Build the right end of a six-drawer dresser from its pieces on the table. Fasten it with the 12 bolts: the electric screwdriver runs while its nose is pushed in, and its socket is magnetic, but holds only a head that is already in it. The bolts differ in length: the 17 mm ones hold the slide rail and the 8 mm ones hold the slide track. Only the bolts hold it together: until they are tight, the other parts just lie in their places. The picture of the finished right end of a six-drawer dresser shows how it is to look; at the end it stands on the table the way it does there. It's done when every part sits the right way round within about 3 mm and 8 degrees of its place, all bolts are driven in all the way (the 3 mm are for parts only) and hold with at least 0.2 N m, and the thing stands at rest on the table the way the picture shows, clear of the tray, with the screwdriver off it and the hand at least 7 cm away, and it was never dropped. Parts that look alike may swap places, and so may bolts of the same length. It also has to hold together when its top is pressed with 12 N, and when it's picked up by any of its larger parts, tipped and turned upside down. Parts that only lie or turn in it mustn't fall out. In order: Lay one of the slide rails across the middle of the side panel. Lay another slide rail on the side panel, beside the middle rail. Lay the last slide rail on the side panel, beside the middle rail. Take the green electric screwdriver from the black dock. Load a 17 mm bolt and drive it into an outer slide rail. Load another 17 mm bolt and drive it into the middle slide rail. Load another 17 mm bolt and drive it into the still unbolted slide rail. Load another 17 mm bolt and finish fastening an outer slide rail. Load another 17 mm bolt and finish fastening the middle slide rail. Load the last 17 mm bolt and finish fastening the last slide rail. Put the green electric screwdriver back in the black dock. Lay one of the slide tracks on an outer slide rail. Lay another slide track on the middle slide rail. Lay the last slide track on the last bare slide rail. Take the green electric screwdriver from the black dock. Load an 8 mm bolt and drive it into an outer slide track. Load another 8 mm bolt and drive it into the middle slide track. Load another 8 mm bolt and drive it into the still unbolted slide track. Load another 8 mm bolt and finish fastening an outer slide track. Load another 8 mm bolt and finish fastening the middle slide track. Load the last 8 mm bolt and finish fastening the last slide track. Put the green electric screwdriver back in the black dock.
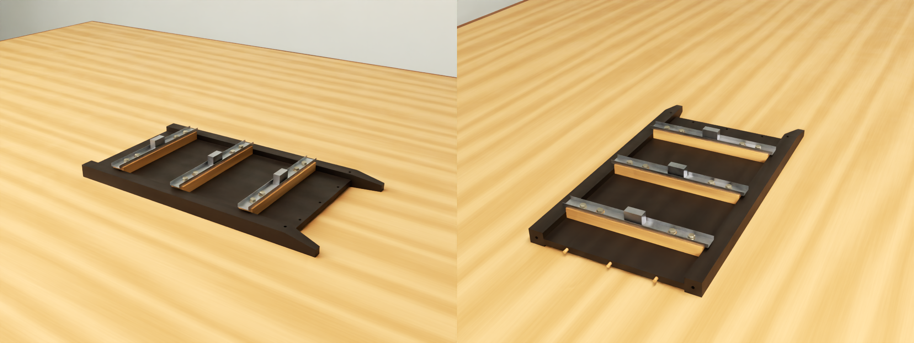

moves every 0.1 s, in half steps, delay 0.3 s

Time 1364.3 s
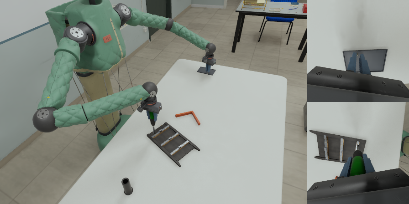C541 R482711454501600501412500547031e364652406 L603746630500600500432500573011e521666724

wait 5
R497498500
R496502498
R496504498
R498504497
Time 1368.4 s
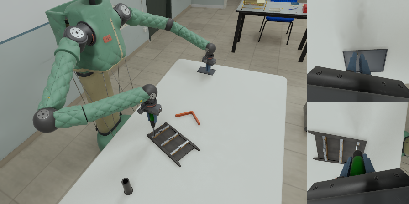C541 R482714454501600501412500547031e364652407 L603746630500600500432500573011e521666724

hold
hold
hold
hold
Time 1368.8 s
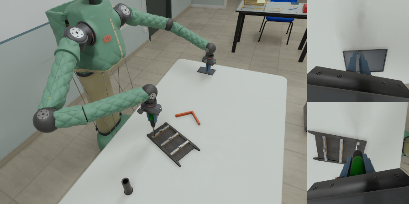C541 R482714454501600501412500547031e364652407 L603746630500600500432500573011e521666724

hold
hold
hold
hold
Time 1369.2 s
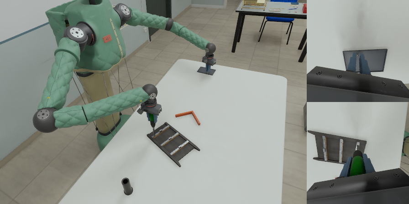C541 R482714454501600501412500547031e364652407 L603746630500600500432500573011e521666724

hold
hold
hold
hold
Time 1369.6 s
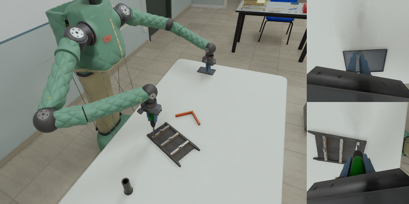C541 R482714454501600501412500547031e364652407 L603746630500600500432500573011e521666724

hold
hold
hold
hold
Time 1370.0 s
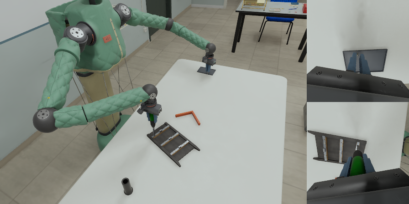C541 R482714454501600501412500547031e364652407 L603746630500600500432500573011e521666724

hold
hold
hold
hold
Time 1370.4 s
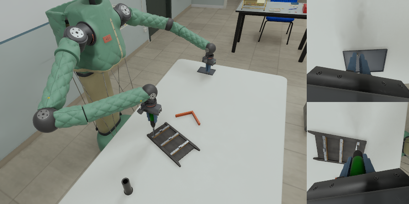C541 R482714454501600501412500547031e364652407 L603746630500600500432500573011e521666724

hold
hold
hold
R498502501
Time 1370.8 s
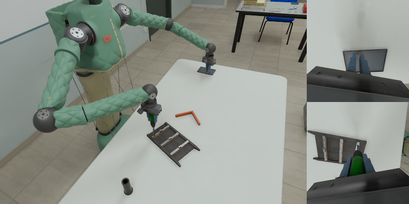C541 R482714454501600501412500547031e364652407 L603746630500600500432500573011e521666724

R498506501
R497508500
hold
R497506500
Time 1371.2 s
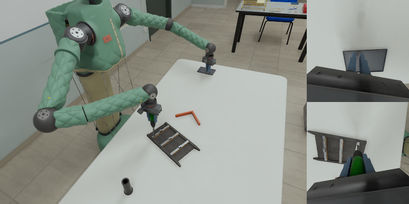C541 R482714454500600500412500547031e364653407 L603746631500600500432500573011e521666724

hold
hold
hold
hold
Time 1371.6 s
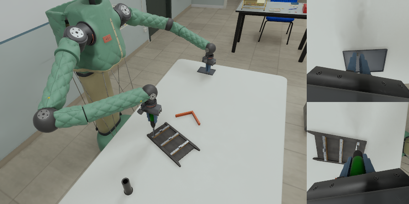C541 R482715454501600500412500547031e364653407 L603746631500600500432500573011e521666724

hold
Re506524508
hold
R497506500
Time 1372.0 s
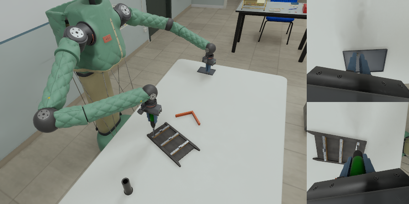C541 R482715454500600500412500547031e364653407 L603746631500600500432500573011e521666724

R497506500 L501500502
L505506506500502500500
L508512511500504500500
L508516511500504500500
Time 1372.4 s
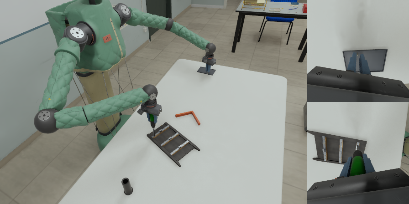C541 R482715454500600501412500547031e364655408 L603746631500600500432500573011e521666724

R498506501 L506516508500504500500
L502512503
R497506500 L500508500
L499504498
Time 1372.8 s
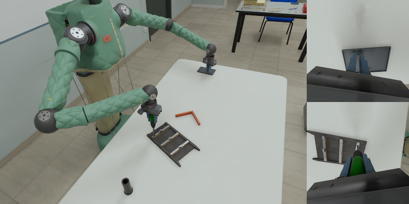C541 R482715454500600500412500547031e364655408 L605749633500600500434500575011e521667724

L497500500
R497506500 L497496500500500497496
hold
L498496501500500500500
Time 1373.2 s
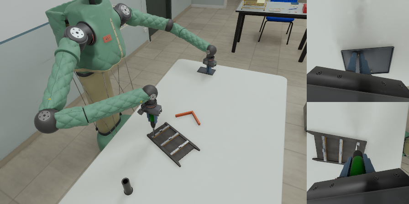C541 R482716454500600500412500547031e364655408 L606751633500600500434500575011e521668723

hold
R497506500
L502496506500500500497
L508494514
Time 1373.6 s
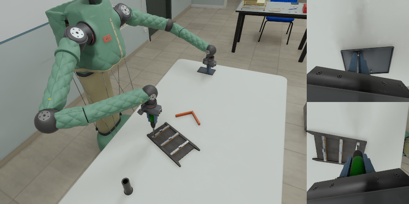C541 R482716454500600501411500546031e364655408 L606751633500600500434500575006e521668723

R498506501 L510496520
L507498517
L504498509
R497506500 L500496503500500500505
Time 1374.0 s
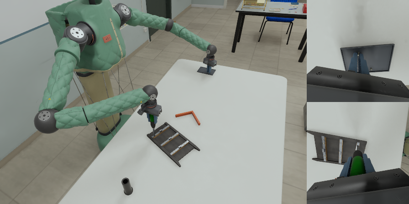C541 R482716454500600501412500547031e364655408 L607751635500600500434500575006e521668724

hold
L497496500
hold
hold
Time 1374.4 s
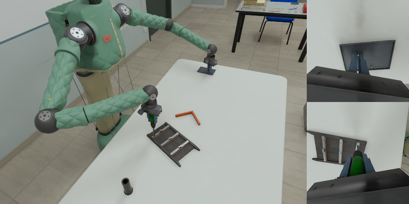C541 R482716454500600500412500547031e364655408 L608751637500600500434500575009e521667724

hold
R497508500
hold
R497506500
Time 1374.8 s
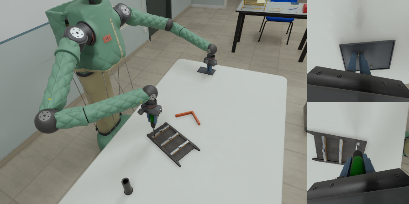C541 R482716454500600500412500547031e364655408 L608751637500600500434500575011e521667724

Le491538484
hold
hold
hold
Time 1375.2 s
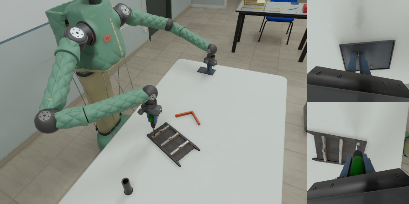C541 R482716454500600500412500547031e364655408 L608751637500600500434500575011e521667724

L497496500
L499490498
L499482498502500499503
L496476498
